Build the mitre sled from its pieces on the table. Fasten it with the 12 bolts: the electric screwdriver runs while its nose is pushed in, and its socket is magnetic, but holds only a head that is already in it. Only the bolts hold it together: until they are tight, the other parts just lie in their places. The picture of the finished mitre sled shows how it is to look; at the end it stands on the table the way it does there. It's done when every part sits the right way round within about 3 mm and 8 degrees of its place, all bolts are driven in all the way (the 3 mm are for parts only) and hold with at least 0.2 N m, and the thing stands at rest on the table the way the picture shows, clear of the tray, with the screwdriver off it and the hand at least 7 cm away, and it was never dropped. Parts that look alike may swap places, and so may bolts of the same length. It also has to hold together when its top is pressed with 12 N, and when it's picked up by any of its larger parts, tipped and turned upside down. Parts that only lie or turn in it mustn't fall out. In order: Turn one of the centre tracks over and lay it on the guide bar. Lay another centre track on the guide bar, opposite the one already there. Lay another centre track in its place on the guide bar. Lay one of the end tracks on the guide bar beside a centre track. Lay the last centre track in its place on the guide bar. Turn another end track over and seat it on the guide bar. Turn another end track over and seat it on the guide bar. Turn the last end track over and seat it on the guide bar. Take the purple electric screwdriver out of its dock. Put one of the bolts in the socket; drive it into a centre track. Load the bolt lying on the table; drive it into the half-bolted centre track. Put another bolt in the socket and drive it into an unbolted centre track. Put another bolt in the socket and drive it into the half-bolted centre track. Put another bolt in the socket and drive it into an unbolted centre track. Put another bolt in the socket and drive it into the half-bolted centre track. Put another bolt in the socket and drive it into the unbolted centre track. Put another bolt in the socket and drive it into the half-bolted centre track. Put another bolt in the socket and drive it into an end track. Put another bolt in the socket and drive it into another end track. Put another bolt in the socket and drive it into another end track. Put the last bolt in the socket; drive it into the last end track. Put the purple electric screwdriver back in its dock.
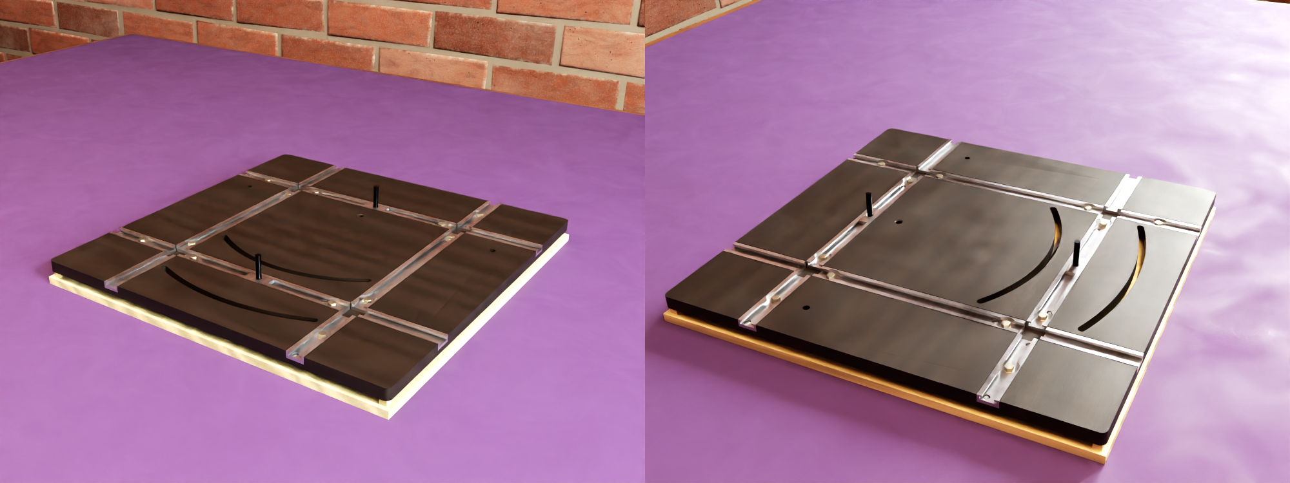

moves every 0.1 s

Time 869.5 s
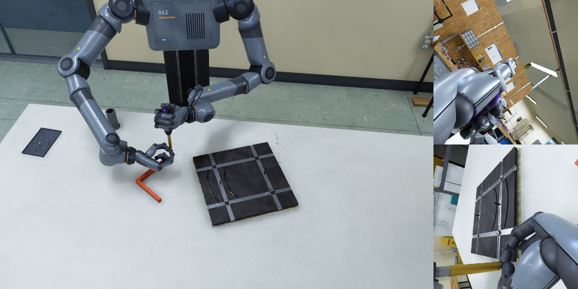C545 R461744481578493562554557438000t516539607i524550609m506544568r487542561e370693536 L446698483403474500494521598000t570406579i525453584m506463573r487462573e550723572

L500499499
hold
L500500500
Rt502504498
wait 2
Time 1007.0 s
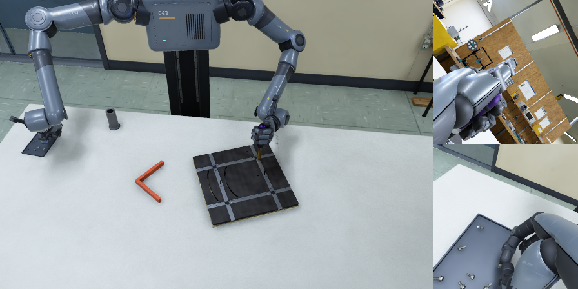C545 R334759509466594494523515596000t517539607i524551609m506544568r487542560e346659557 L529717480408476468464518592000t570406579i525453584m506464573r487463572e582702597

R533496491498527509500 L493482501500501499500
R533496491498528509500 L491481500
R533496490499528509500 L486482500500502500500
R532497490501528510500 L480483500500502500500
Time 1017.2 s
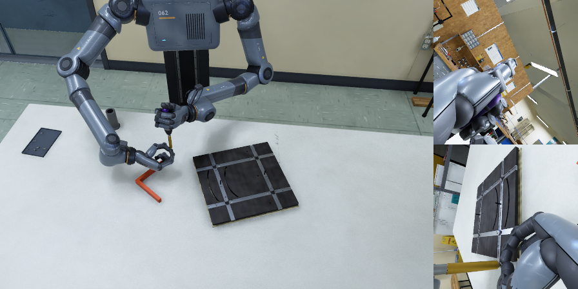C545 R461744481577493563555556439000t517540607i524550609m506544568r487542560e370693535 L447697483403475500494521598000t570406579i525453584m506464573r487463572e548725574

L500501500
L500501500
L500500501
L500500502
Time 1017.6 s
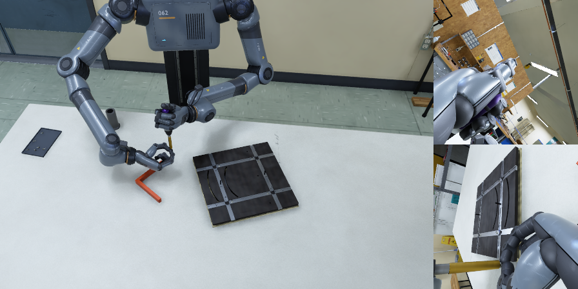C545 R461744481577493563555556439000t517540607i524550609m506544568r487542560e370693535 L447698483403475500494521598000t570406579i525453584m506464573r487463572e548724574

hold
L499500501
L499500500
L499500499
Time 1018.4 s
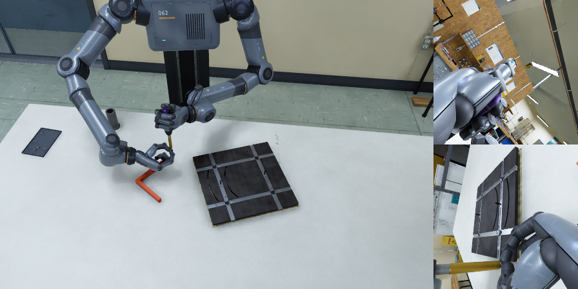C545 R461744481577493563555556439000t517540607i524550609m506544568r487542560e370693535 L447698482403475499494521598000t570406579i525453584m506464573r487463572e548724574

L501500502
L500500502
L499500502
L499499501
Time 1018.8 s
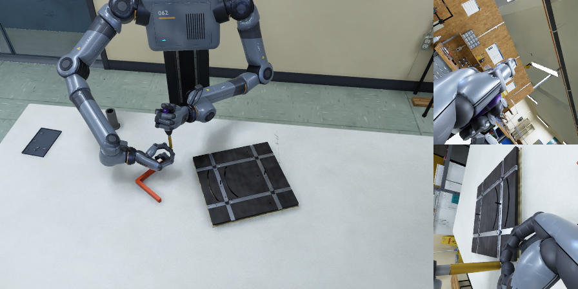C545 R461744481577493563555556439000t517540607i524550609m506544568r487542560e370693535 L447698483403475499494521598000t570406579i525453584m506464573r487463572e548725574

L499499500
L499500499
L500500499
hold
hold
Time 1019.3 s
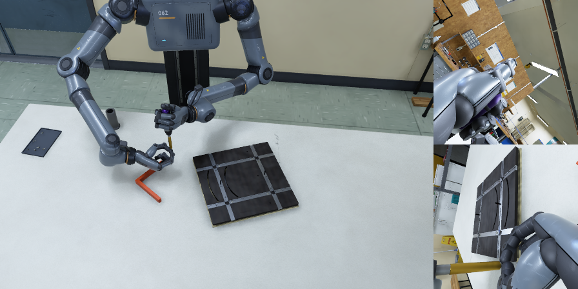C545 R461744481577493563555556439000t517540607i524550609m506544568r487542560e370693535 L446698482403475499494521598000t570406579i525453584m506464573r487463572e548725574

L500499501
hold
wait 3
Le504498497
hold
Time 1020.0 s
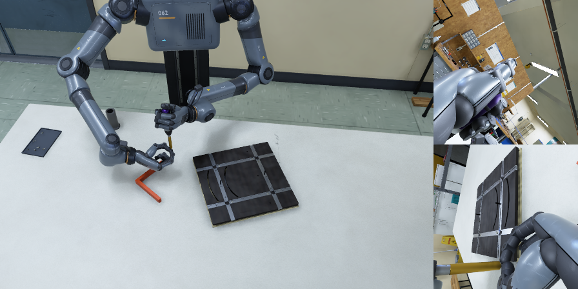C545 R461744481577493563555556439000t517540607i524550609m506544568r487542560e370693535 L446698483403475500494521598000t570406579i525453584m506464573r487463572e549724574

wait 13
Rt502503499
hold
hold
hold
hold
hold
hold
R500500500500502500500
R500500500500506500500e493503509
R499499501500510500500
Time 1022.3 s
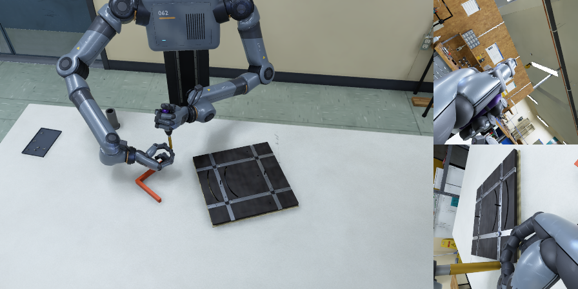C545 R462744481580493560553556436000t517540607i524550609m506544568r487542560e369693537 L447698482403475500494521598000t570406579i525453584m506464573r487463572e549724573

R498499502500513500500e486504520
R499499502500514500500
R499500502500516500500
R499500502500517500500 L501500500
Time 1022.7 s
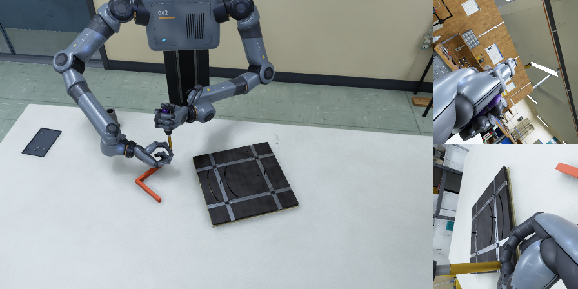C545 R461744481591493542538557427000t517540607i524550609m506544568r487542560e363694545 L446698483403475500494521598000t570406579i525453584m506464573r487463572e549724573

R499500502500517500500e488502521
R500500501500517500500
R500500502500516500500
R499500502500516500500
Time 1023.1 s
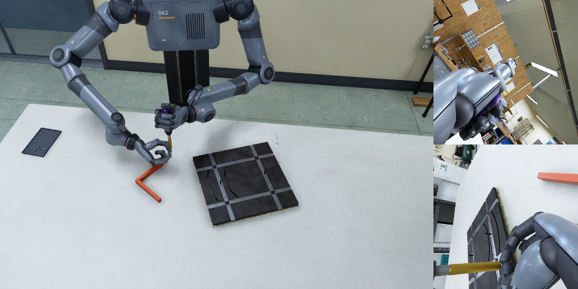C545 R461744481598494518518556420000t517540607i524551609m506544568r487542560e358693553 L447698483403475500494521598000t570406579i525453584m506464573r487463572e550724573

R500500502500517499500
R500499502500517499500
R501499502500517500500 L500500501
R501499502500517500500
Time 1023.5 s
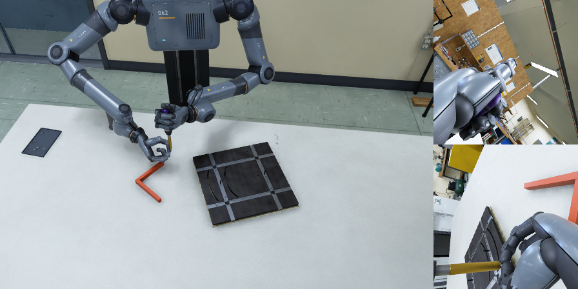C545 R461744480599493492497556417000t517540607i524550609m506544568r487542560e355691556 L446698483403474500494521598000t570406579i525453584m506464573r487463572e549724573

R501499502500516500500
R501500502500516500500
R501500502500517500500
R501500502501517500500i500495497
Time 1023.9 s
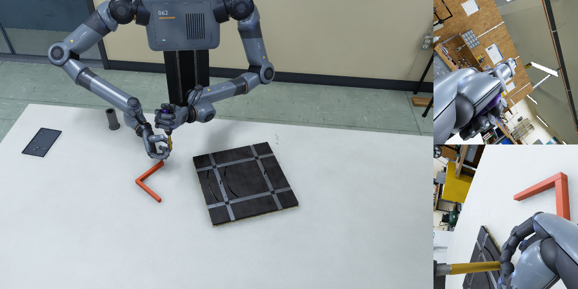C545 R461744480594493467477556421000t517540607i524550609m506544568r487542560e356693557 L446698483403475500494521598000t570406579i525453584m506464573r487463572e550724573

R500500502500516500500
R501501502500513500500 L500499500
R501501501500511500500
R501500501500508500500 L500499500
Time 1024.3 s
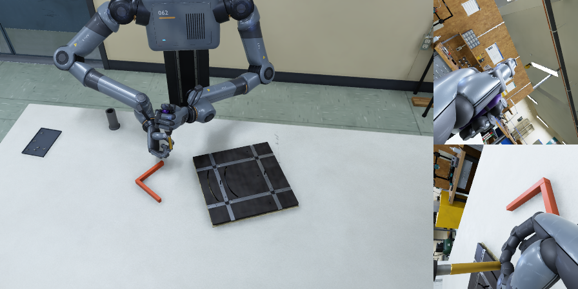C545 R461744480586494449461557428000t517540608i524550609m506544568r487542560e359698559 L446698483403474500494521598000t570406579i525453584m506464573r487463572e549724573

hold
L500500500
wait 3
R500499500
L500500501
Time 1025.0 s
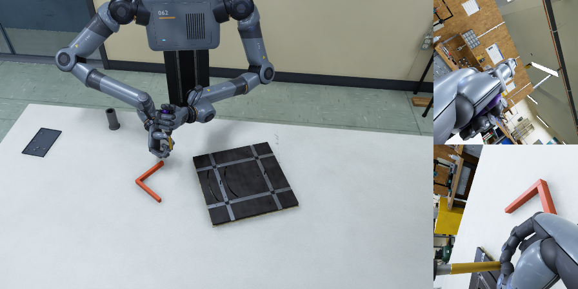C545 R461744480584494446459557429000t517540608i524550609m506544568r487542560e359699560 L446698483403475499494521598000t570406579i525453584m506464573r487463572e549724573

hold
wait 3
R500499500500499500500i500496497
R500499500500496500500
R499499500500492500500
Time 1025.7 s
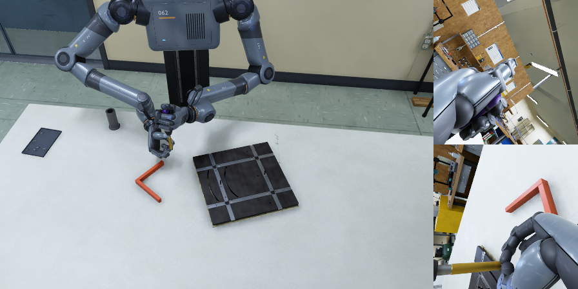C545 R461744480586494450462557427000t517540607i524550609m506544568r487542560e358697559 L446699483403475500494521598000t570406579i525453584m506464573r487463572e549724573

R499500499500488500500
R499500498500485500500
R499499498500484500500
R500499498500484500500 L500499500
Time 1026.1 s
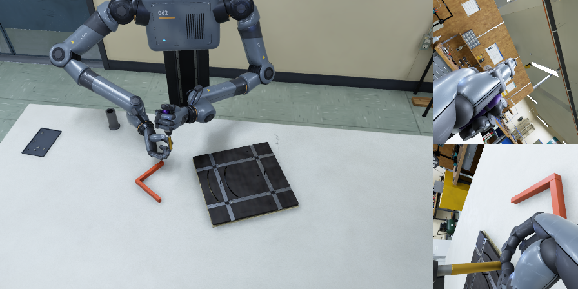C545 R461744480594493467476557421000t517540607i524550609m506544568r487542560e356693557 L446699483403475500494521598000t570406579i525453584m506464573r487463572e549724573

R500499498500483500500
R499500499500483500500
R499500499500483500500
R499500499500483500500
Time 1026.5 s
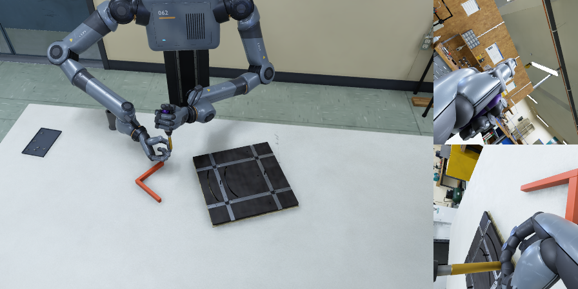C545 R461744480599493492497557418000t517540607i524550609m506544568r487542560e355691556 L446698483403475500494521598000t570406579i525453584m506464573r487463572e550724573

R500500498500483500500
R500500498500484500500
R500500499500484501500
R500500499500484501500
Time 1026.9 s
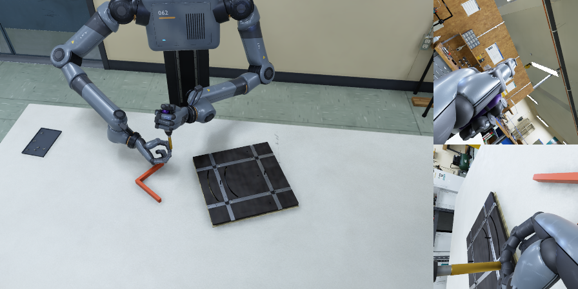C545 R461744481598493517518557420000t517540607i524550609m506544568r487542560e358695555 L446699483403475500494521598000t570406579i525453584m506464573r487463572e549724573

R500499498500483500500
R500499498500483500500
R500499499500483500500
R500499499499483500500
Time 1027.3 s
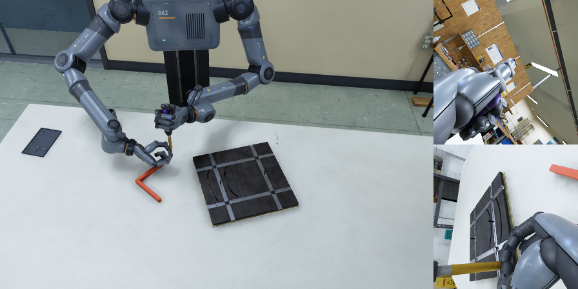C545 R461744481591493541538557427000t517540607i524550609m506544568r487542560e363697548 L446698483403475500494521598000t570406579i525453584m506464573r487463572e549724573

R501499499500484500500
R501499499500486500500
R501500499500489500500
R500500499500491500500
